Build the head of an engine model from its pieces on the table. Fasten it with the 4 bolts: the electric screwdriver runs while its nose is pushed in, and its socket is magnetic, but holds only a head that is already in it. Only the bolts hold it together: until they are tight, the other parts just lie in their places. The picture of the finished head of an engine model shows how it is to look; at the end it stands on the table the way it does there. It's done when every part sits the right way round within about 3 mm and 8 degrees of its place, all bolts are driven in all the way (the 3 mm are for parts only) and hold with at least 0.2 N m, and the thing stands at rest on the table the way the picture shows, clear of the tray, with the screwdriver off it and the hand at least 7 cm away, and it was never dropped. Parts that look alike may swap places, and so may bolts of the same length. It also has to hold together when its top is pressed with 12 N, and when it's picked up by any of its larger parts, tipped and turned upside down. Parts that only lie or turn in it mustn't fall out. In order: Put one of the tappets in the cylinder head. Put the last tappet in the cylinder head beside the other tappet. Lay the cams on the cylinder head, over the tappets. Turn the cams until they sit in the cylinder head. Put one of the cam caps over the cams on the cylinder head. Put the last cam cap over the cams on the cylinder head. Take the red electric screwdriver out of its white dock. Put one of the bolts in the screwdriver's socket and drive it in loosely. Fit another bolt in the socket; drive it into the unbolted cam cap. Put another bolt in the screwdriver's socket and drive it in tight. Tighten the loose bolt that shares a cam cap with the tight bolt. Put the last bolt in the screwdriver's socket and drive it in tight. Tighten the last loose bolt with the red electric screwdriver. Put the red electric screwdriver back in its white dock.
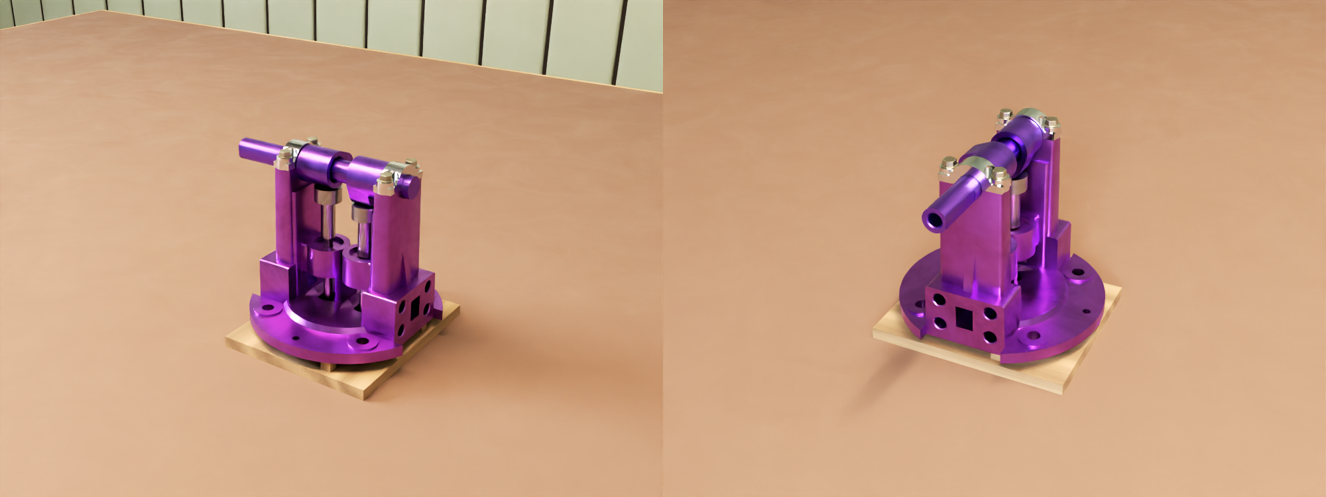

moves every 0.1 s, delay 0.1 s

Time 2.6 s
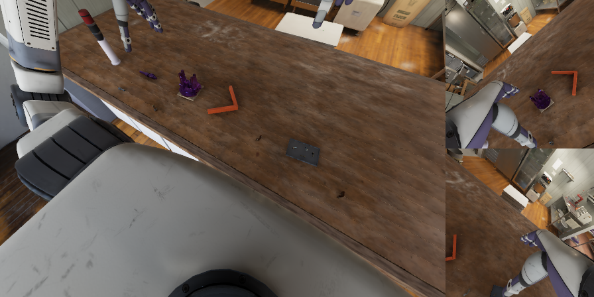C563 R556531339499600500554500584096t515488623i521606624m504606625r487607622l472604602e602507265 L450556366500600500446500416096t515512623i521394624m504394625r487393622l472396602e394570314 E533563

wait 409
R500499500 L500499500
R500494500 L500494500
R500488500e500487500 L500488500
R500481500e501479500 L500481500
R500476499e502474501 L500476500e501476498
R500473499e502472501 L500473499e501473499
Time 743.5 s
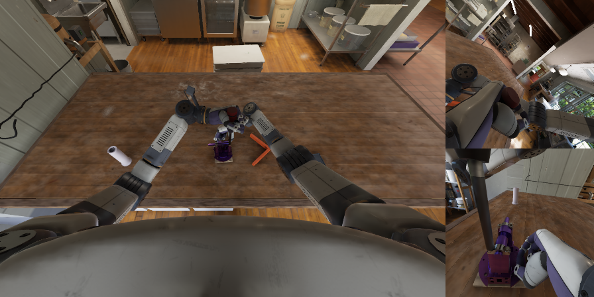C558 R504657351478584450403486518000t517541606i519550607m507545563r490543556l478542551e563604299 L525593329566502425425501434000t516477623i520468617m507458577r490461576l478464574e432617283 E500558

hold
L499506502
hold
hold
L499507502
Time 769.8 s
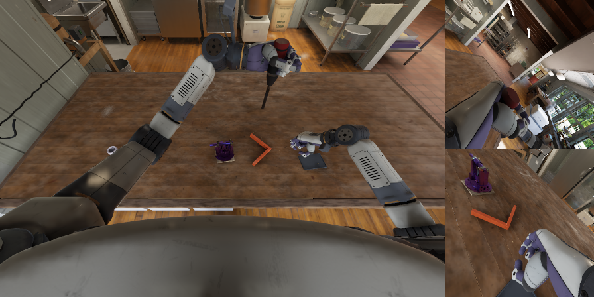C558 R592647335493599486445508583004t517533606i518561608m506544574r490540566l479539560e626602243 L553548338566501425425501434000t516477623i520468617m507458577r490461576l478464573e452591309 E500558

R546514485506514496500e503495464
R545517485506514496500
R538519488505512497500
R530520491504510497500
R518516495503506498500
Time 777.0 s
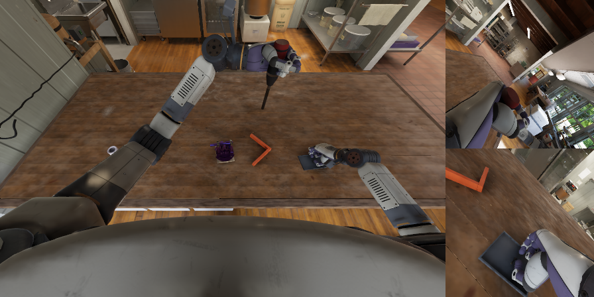C558 R618663334499600500474500597004t517533606i518561608m506544574r490540566l479539560e627601230 L553548338566501425425501434000t516477623i520469617m507458577r490461576l478464573e452591309 E500558

hold
hold
Ri499502501
hold
hold
hold
hold
hold
hold
hold
Ri499501502
hold
hold
hold
hold
hold
hold
Ri499502500
hold
hold
hold
hold
hold
Ri499501500
hold
hold
hold
Ri499501501
hold
hold
hold
hold
Ri499501501
hold
hold
hold
hold
hold
hold
Ri499501501
hold
hold
hold
hold
hold
hold
hold
hold
hold
hold
hold
hold
hold
Ri500502501
hold
hold
hold
hold
Ri499501501
hold
hold
hold
hold
hold
hold
hold
hold
hold
hold
hold
hold
hold
hold
hold
hold
hold
hold
hold
Ri499501500
hold
Ri500501500
hold
hold
hold
hold
hold
hold
hold
Ri499501501
hold
hold
hold
hold
hold
hold
Ri499501501
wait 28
R500501500
R500498500
R500495499500501500500
R500493499501506500500
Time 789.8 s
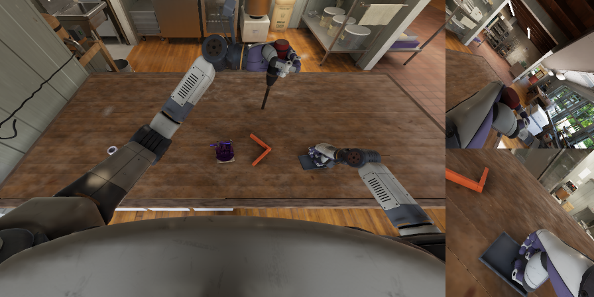C558 R618662333499600500474500597005t517533606i518562609m506544574r490540566l479539560e627601230 L553548338566501425425501434000t516477623i520469617m507458577r490461576l478464573e452591309 E500558

R500492499502510500500i500499499
R499494499503514500500
R499496498504517501500
R499497498504519501500
R500498498503519501500
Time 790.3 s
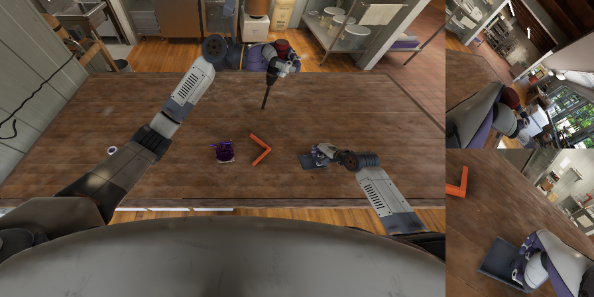C558 R618659333499600505498495600004t517533606i518561608m506544574r490540566l479539560e624605225 L553548338566501425425501434000t516477623i520469617m507458577r490461576l478464573e452591309 E500558

R499498498503518502500
R499499497503518502500
R499498497504518502500
R499498497504518502500
R498499497503518502500
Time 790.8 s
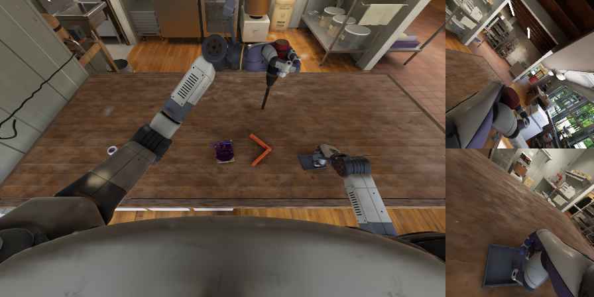C558 R617658332498599512529490595004t517533606i518561608m506544574r490540566l479539560e610616221 L553548338566501425425501434000t516477623i520469617m507458577r490461576l478464573e452591309 E500558

R498499498503518503500
R499499498503518503500
R499499498503518503500
R499499497503518503500
R499499497503518503500
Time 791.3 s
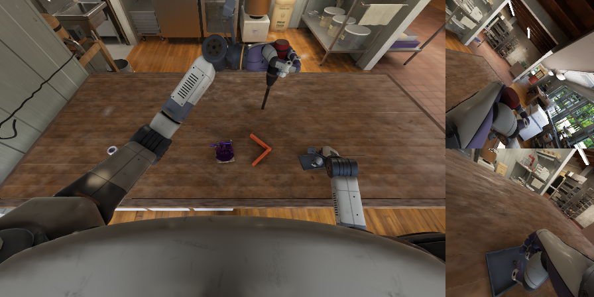C558 R617657331497598519562487577004t517533606i518561608m506544574r490540566l479539560e593625221 L553548338566501425425501434000t516477623i520469617m507458577r490461576l478464573e452591309 E500558

R499499497503518504500
R498500497503518504500e481507506
R498500498503517504500e495502503
R499500498503517505500e500501503
R500500497503518505500e498501505
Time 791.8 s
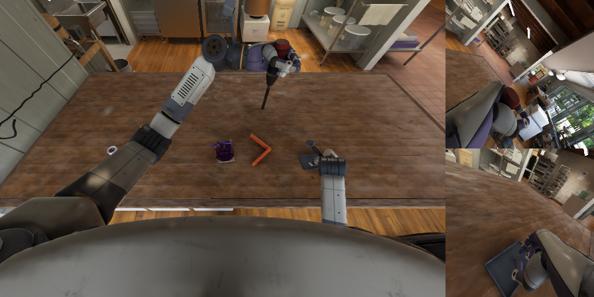C558 R616657330497597526585489552004t517533606i518561608m506544574r490540566l479539560e582629224 L553548338566501425425501434000t516477623i520469617m507458577r490461576l478464573e452591309 E500558

R499501497503518505500e500501505
R499502498503517506500e501500505
R500503498502515505500e501500506
R499506498502512504500e500500505
R499508499501509503500e500501503
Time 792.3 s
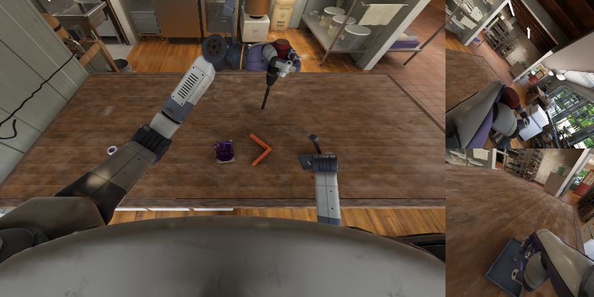C558 R616658329497595532597496523004t517533606i518561608m506544574r490540566l479539560e581630226 L553548338566501425425501434000t516477623i520469617m507458577r490461576l478464573e452591309 E500558

R500507500
R500506500
R500504499500500500500
hold
hold
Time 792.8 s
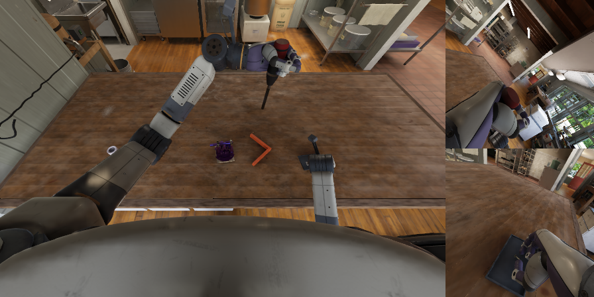C558 R616661329497594533599497517004t517533606i518561608m506544574r490540566l479539560e581630227 L553548338566501425425501434000t516477623i520469617m507458577r490461576l478464573e452591309 E500558

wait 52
R500501500
R500503500
R500503500
R500503500501501500500
R500503500
R500503500
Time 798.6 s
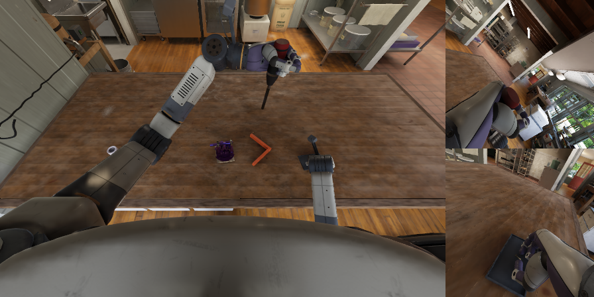C558 R616662329497594533599497517004t517533606i518561608m506544574r490540566l479539560e581630227 L553548338566501425425501434000t516477623i520469617m507458577r490461576l478464573e452591309 E500558

R500502500
R500503500t500500501
hold
R500502500
hold
hold
Rt500499502
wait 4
Rt500498502
Re450508512
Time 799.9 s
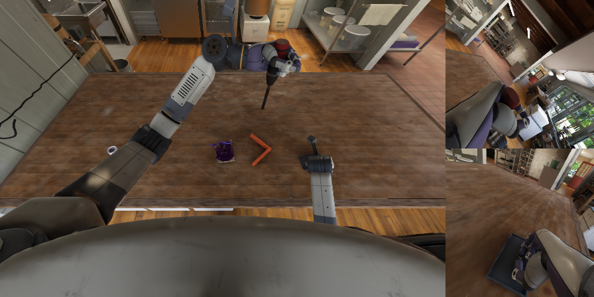C558 R616663329497594534599497516004t517533606i518561608m506544574r490540566l479539560e580630227 L553548338566501425425501434000t516477623i520469617m507458577r490461576l478464573e452591310 E500558

hold
R498503499
hold
hold
Rt500504500i501495500
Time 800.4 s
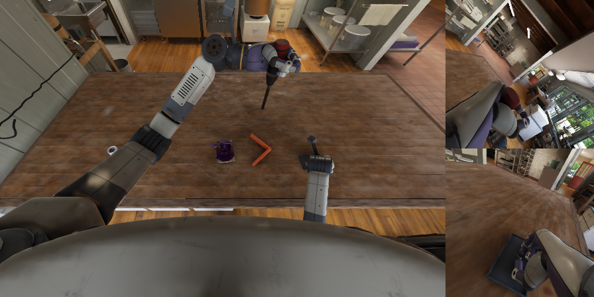C558 R616663329497594534599497516003t518534607i518561608m506544574r490540566l479539560e568632230 L553548338566501425425501434000t516477623i520469617m507458577r490461576l478464573e452591309 E500558

hold
hold
Rt499502500i500495500
Ri500495500
Rt499496500i500495500
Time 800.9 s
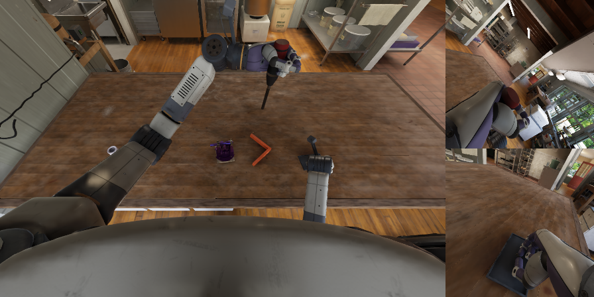C558 R616663329497594534599497516000t518537606i519556608m506544574r490540566l479539560e568632230 L553548338566501425425501434000t516477623i520469617m507458577r490461576l478464573e452591309 E500558

Rt499499500i500498499
Rt500502499i501497498m500500497r500501498l500500498
Rt500504499i501497498r500500497
Rt500504499m500500497r500500497l501500497
Ri500497499m500500497r500500497
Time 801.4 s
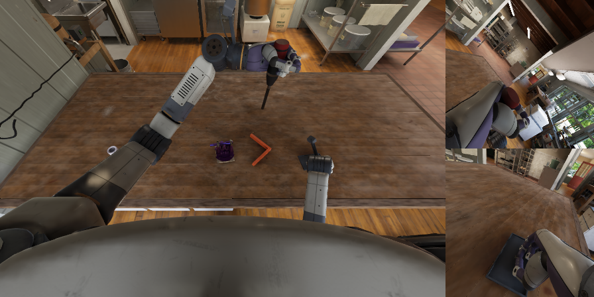C558 R616663329497594534599497516000t518538605i520551607m506544572r490540564l479539558e568632230 L553548338566501425425501434000t516477623i520469617m507458577r490461576l478464573e452591309 E500558

Rt500504499m500500497r500500497l501501498
Ri500496498m500500497r500500497l500500498
Ri501496498m500500497r500500497l500500498
Rm500500497l500500498
Rm500500497r500501497l500501498
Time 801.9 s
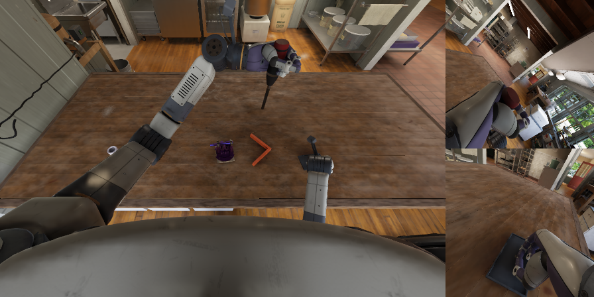C558 R616663329497594534599497516000t518538606i519551607m506544568r490540560l479540555e568632230 L553548338566501425425501434000t516477623i520469617m507458577r490461576l478464573e452591309 E500558

Rm500500497l500501498
Rr500501498l500501498
Rm500501498r500501498
Rl500501499
Rr500501499l500501499
Rr500502499
R501500500t500503499i500497498r500501500
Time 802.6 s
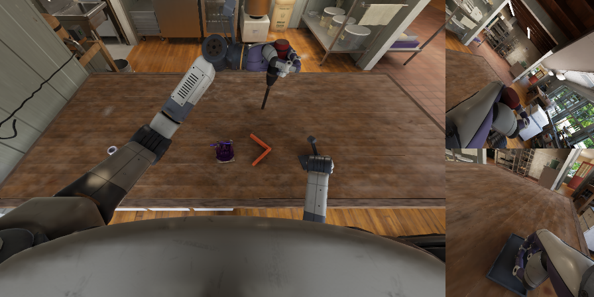C558 R616663329497594534599497516000t518538606i520551607m506545563r490542556l478542551e568632230 L553548338566501425425501434000t516477623i520469617m507458577r490461576l478464573e452591309 E500558

R501496499t500502499m500500501r500500501l500499501e507500499
R500492499i500498499m500500502r500499502l501499502e511499498
R500491499t500501500m500499503r500499503l501499503e512498498
R500490500i500499499m500499504r500499503e512498499
R500490500r500500503l500499502e513498499
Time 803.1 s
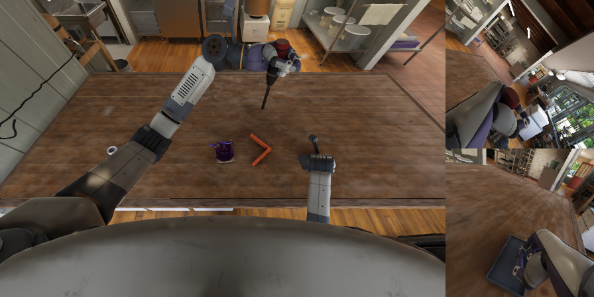C558 R616660329497594534599497516000t518538606i519551608m506544565r490542558l479541553e571632229 L553548338566501425425501434000t516477623i520469617m507458577r490461576l478464573e451591309 E500558

R500492501m500500503l500499502
Rr500500502
Rm500500502
Rm500500502l500500501
Rr500499501
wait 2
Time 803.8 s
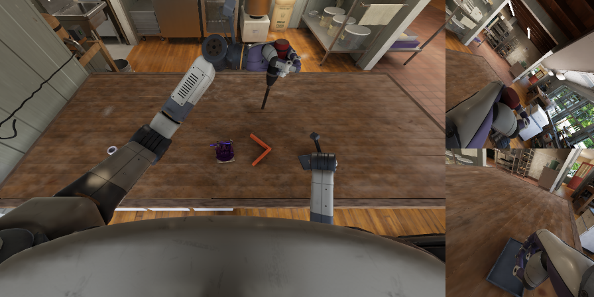C558 R616657329497594534599497516000t518538606i519551608m506543570r490540562l478540556e575631229 L553548338566501425425501434000t516477623i520469617m507458577r490461576l478464573e452591309 E500558

Rm500500501
hold
hold
hold
Rl501500501
hold
hold
hold
hold
hold
hold
hold
hold
hold
hold
hold
Li502510493
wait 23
Ri500499500
R500499499
R499497500501499501500e507499497
R497495500502498502500e512498495
R494490501504495505500t499501499e517496492
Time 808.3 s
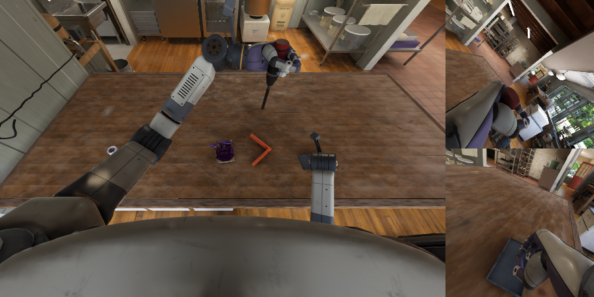C558 R615657329496594534599498517000t518538606i519552608m507543570r490540562l479540557e576631228 L553548338566501425425501434000t516477623i520468617m507458577r490461576l478464573e452591309 E500558

R490486503506493508500e517495490
R487484504508491510500i500498499
R484484505509490511500t500501500
R482485505509489511500
R482486506510489511500
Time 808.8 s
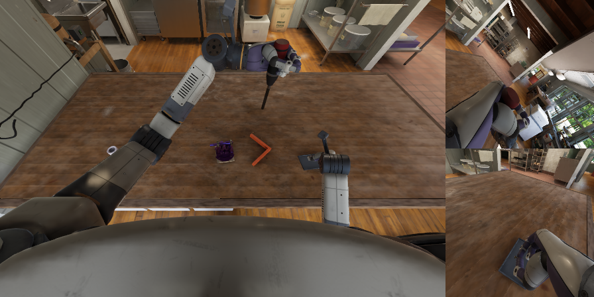C558 R609650331478587543595509530000t517538606i519551608m507543571r490540562l479540557e582629224 L553548338566501425425501434000t516477623i520468617m507458577r490461576l478464573e451591309 E500558

R481488506510489512500
R480489506510490512500
R479490507510490512500
R479491508510489512500
R479492508510489512500
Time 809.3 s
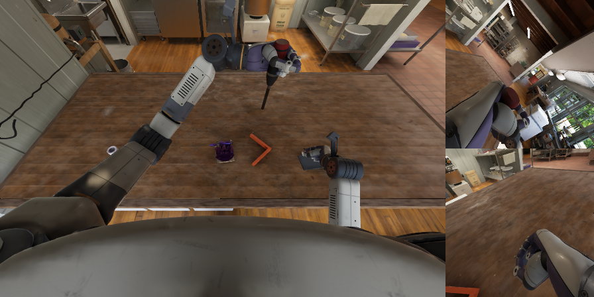C558 R597643335452571551584521551000t517538606i519551608m507543571r490540562l479540557e585628219 L553548338566501425425501434000t516477623i520468617m507458577r490461576l478464573e451591309 E500558

R479493508509489511500
R478493507509489511500
R477494507510490512500
R477495507510490512500
R476495508510489512500
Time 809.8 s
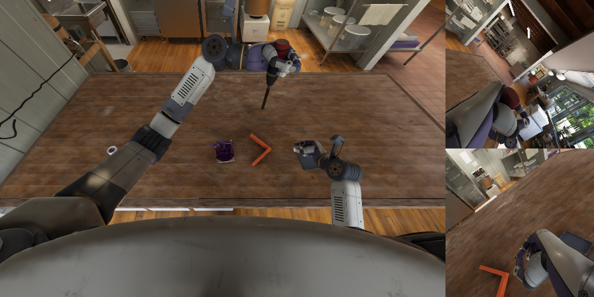C558 R584638339428549549566526570000t517538606i519551608m507543571r490540562l479540557e588627218 L553548338566501425425501434000t516477623i520468617m507458577r490461576l478464573e451591309 E500558

R477495509510489511500
R477496509510490511500
R477496508510490512500
R475496508509489512500
R475495508509489512500
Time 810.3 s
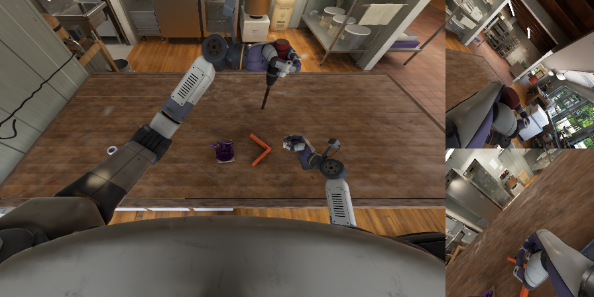C558 R571635344412524540546524586000t517538606i519551608m507543571r490540562l479540557e591626221 L553548338566501425425501434000t516477623i520468617m507458577r490461576l478464573e451591309 E500558

R476495508510490512500i500499499
R475496507510490512500
R474496507510489511500
R475495507510489511500
R475495508509489511500e486504524
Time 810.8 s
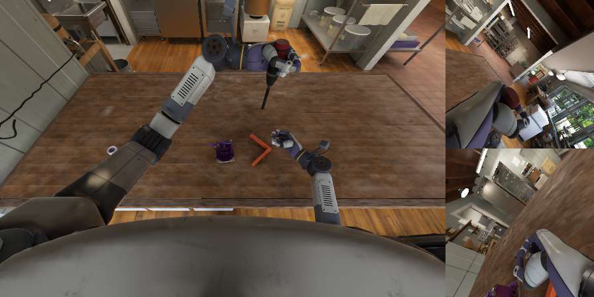C558 R557631347403498524523515596000t517539606i519551608m507543571r490540562l479540557e583630231 L553548338566501425425501434000t516477623i520468617m507458577r490461576l478464573e452591309 E500558

R475495507509490511500e493501524
R475495506509490511500e496500523
R478493505507492509500t501501499e499499520
R481492504505494506500e502498513
R487493502503497503500e505498507
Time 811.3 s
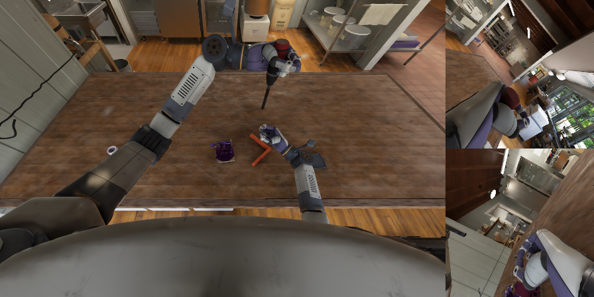C558 R544627350403476504503501600000t517539606i519551608m507543571r490540562l479540557e579630244 L553548338566501425425501434000t516477623i520468617m507458577r490461576l478464573e452591309 E500558

R493494500t500501500
R497496499e505499499
hold
hold
hold
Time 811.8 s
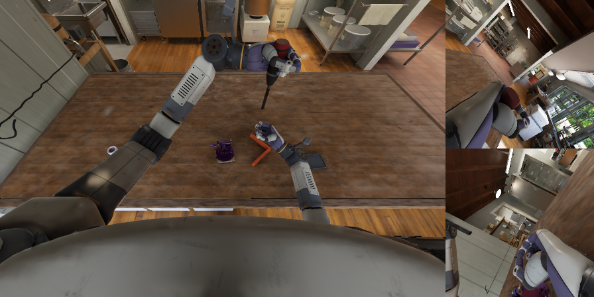C558 R540625351404474500501498600000t518539606i519551608m507543571r490540562l479540557e581630245 L553548338566501425425501434000t516477623i520468617m507458577r490461576l478464573e452591309 E500558

hold
hold
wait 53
L499503499500502501500
L498509498500505501500
L496518497501510500500
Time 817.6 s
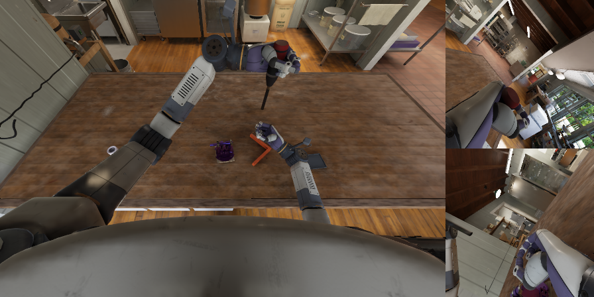C558 R540625351404474500501498600000t518539606i519551608m507543571r490540562l479540557e581630245 L553549338565501424424500435000t516477623i520469617m507458577r490461576l478464573e452591309 E500558

L495526496501514500500e509500500
L495531496501517501500e507494503
L494532496501518501500e506487507
L494529496501517500500e506485508
L495527496501514500500e507486507
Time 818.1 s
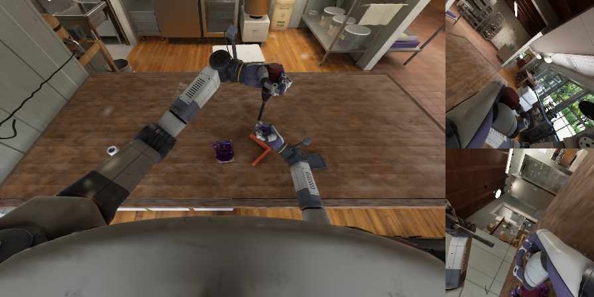C558 R540625351404474500501498600000t518539606i519551608m507543571r490540562l479540557e581630245 L549564335541501409409500459000t516477623i520469617m507458577r490461576l478464573e455590310 E500558

L497523497501509501500e504490505
L498518498501505501500e500493503
L499512500e498495502
L500507500
L500503500e497498501
